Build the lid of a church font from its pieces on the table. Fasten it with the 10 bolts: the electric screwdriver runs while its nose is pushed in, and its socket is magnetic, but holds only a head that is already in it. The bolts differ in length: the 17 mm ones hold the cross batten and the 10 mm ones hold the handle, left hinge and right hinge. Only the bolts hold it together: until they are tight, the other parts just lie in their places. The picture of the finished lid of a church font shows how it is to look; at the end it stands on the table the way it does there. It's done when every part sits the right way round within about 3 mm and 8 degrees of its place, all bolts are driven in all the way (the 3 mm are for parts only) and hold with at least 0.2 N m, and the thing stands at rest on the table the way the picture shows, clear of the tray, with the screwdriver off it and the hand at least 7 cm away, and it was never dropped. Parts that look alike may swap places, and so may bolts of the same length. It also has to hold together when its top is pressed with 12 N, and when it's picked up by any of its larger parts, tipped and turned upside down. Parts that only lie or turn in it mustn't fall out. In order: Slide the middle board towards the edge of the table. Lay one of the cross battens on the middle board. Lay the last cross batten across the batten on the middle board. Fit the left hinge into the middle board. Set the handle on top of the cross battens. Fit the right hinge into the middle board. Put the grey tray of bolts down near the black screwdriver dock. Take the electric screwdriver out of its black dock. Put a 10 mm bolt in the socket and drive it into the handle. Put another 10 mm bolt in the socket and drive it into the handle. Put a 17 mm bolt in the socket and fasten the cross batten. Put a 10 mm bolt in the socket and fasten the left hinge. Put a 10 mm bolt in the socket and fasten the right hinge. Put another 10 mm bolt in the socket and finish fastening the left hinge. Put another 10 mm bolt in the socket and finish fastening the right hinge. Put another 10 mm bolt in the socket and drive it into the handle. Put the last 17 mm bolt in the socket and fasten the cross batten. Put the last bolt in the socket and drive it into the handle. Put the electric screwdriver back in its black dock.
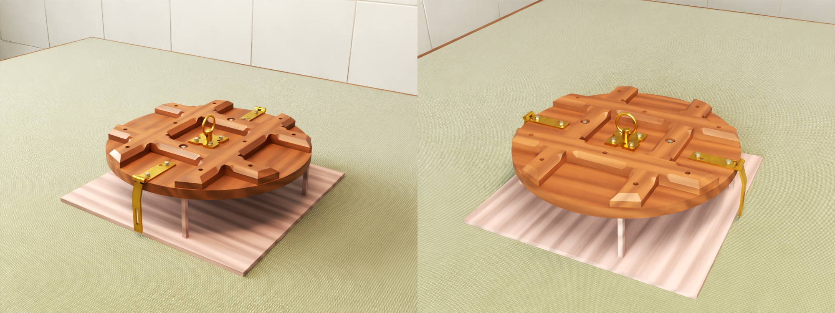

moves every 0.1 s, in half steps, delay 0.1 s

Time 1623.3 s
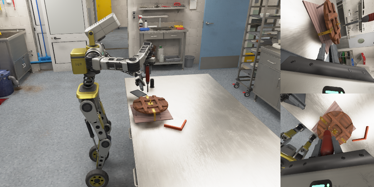C525 R512656675500600501592500461031e487615611 L499710721516535408459418461014e426668792

R526496401e468498429 L494512513509466575500
R523506405 L490520512509462575500e508478526
R521512414e467502443 L494514513510458569500
R515528429 L488520512510454569500e508476524
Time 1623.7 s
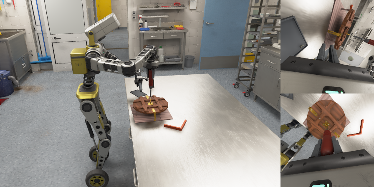C525 R517657654500600501592500461031e480617596 L498714724516551415519414452014e427661797

R510526453e481504470 L494512513509452567500
R505528474 L490520512508450568500
R503510492 L494514513509448565500
R500506498 L490518512509446563503
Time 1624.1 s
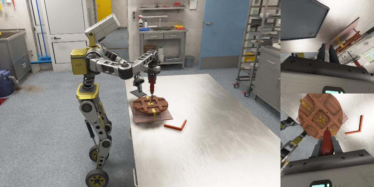C525 R519663645500600500592500461031e475619589 L496717727516564425572440464014e429655801

R500502500 L491516515510442559500
R500502498 L491516515511440555494
R500502500 L492516513509440552500
R500502500 L492514511508446546500
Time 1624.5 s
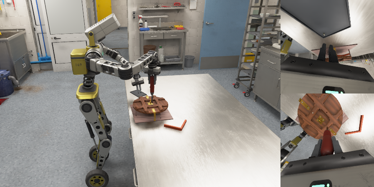C525 R519664645500600500592500461031e475619589 L494721730516576437598478499011e432650803

L495510507506462534500
L497506506504478521500
L497502504502490511500
R500498500
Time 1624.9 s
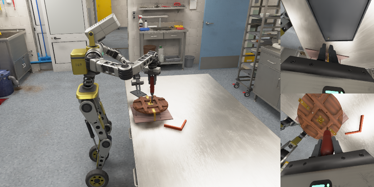C525 R519664645500600500592500461031e475620589 L493723731513582444597500523011e434648803

L500500500
hold
hold
hold
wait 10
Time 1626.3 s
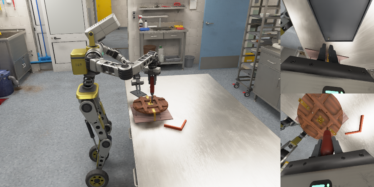C525 R519664645500600500592500461031e475620589 L493723731513582444597500523011e434648803

hold
hold
hold
hold
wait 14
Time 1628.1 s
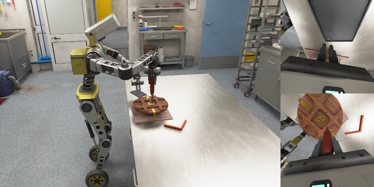C525 R519664645500600500592500461031e475620589 L493723731513582444597500523011e434648803

hold
hold
hold
hold
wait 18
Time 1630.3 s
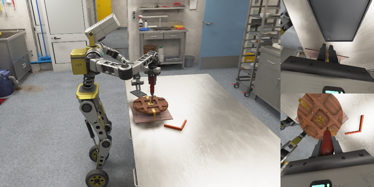C525 R519664645500600500592500461031e475620589 L493723731513582444597500523011e434648803

hold
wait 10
L500506500508500501500
R500502502 L500512502518502503500
R500504502 L497520504527504507500
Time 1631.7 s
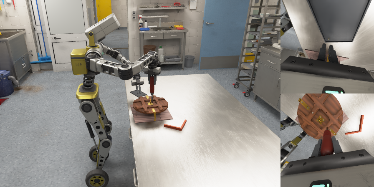C525 R519664645500600500592500461031e475620589 L493724731512584447597500523011e435648803

R498506502 L497524508533504508500
R500504502 L499522508528502505500
R500504502 L499516504516502503500
R500504500 L498512502
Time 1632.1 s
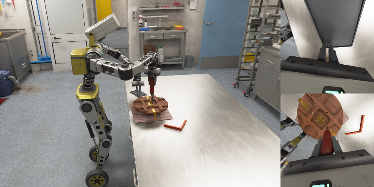C525 R519666646500600500592500461031e475620589 L493728733507593465598500520011e441648799

R500506500 L500508500502500500489
R500506500
R500506500
R500506500
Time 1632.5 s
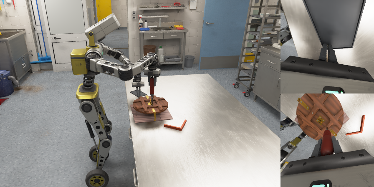C525 R519667646500600500592500461031e475621589 L493729733507594467598500520006e442649798

R500504500
L499502504
L503500509
R500498500 L505500515
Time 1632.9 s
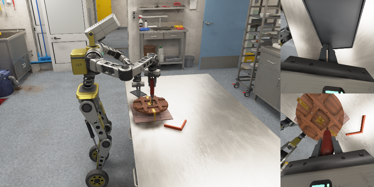C525 R519668646500600500592500461031e475621589 L493729733507594466598500520006e442649798

L509500520
L509500520
L505502515500500500514
L503502509500500500504
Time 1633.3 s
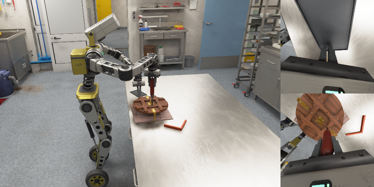C525 R519668646500600500592500461031e475621589 L494729737507594467598500520006e441648799

L502502502
hold
hold
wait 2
L500496500
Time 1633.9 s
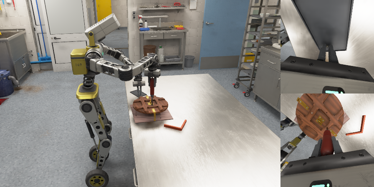C525 R519668646500600500592500461031e475621589 L495730737507594467598500520010e441648799

L498494500
L500490500506500501500
L500488498516500503500
L501488492530500505500
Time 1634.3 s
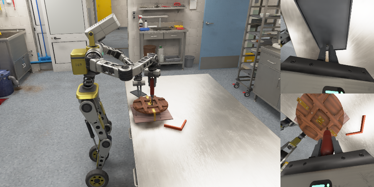C525 R519668646500600500592500461031e475621589 L495728737506595470598500520010e441648799

L500488490541500509503
L501490492539500507500
L502492498530500505500
L500496500516500503496
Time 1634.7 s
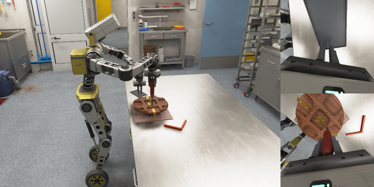C525 R519668645500600500592500461031e475621589 L495726735501600495598500520013e450647792

L500498500506500501500
hold
hold
hold
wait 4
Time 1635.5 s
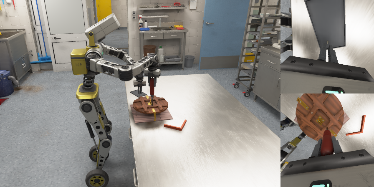C525 R519668646500600500592500461031e475621589 L495725736500600500598500520008e453646789

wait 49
L500502500
R500502500 L498508500
R500506500 L498514498
R500510500 L500518498
R500512500 L502520498
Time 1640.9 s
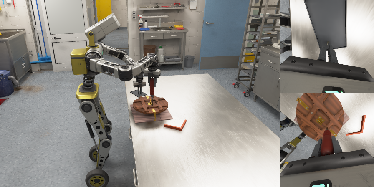C525 R519669646500600500592500461031e475622589 L495727735500600500598500520008e453647789

R500512500 L502518498
L500512498
L500506500
L500504500
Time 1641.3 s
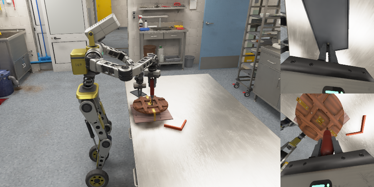C525 R519669646500600500592500461031e475622589 L495730735500600500598500520008e453649788

hold
R500510500 L500504500500500500492
hold
hold
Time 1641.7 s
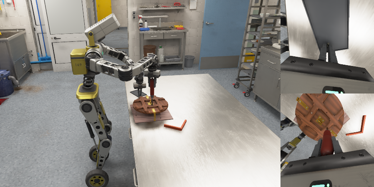C525 R519669646500600500592500461031e475622589 L495730735500600500598500520001e453649788

hold
L502502502
L500498502
L500488502
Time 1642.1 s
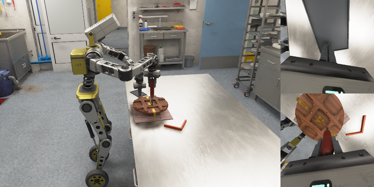C525 R519670646500600500592500461031e475622589 L495730735500600500598500520002e453649788

R500510500 L500468498498504500500e504478513
L503454496494512497500
L506456491487532494500
L507466485479550490500
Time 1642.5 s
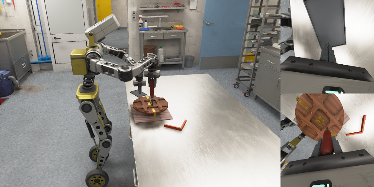C525 R519670646500600500592500461031e475622589 L495722734503600495600498508002e452644792

L508478479474564485500
R500510498 L508486475471572483500
L508488475469576478500
R500510500 L508488475470574474500
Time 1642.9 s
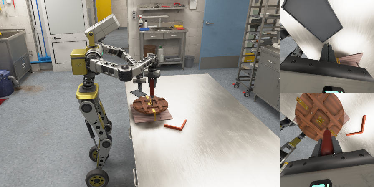C525 R519670646500600500592500461031e475622589 L496719730506597475593485466002e449643795

L508488475471572468500
L508488475472570463500
L510486475473568457500
L508486477474566455500
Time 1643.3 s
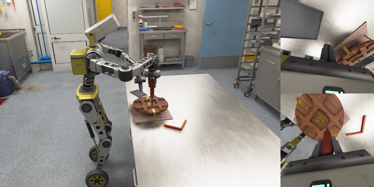C525 R519670646500600500592500461031e475622589 L498716724510587451557455432002e444644799

R498510500 L508486477472564450500
L506486477473562446500
L506488477476556441500
L508486477475552437500
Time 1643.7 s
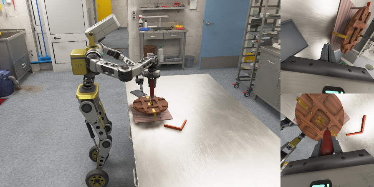C525 R519670646500600500592500461031e475623589 L500713720512570430501429429002e439649799

L508484477475550435500
L506484479475546433500
L506484479476542431500
R500508500 L506484479476536427500
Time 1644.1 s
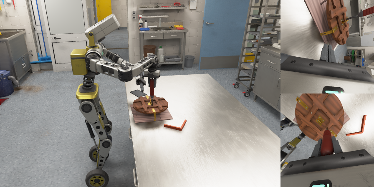C525 R519670646500600500592500461031e475623589 L501709715514550414445432452002e434659796

L508484479477530423500
L507484481477524423500
R500510500 L507482483477522425500
L507484483478520431500
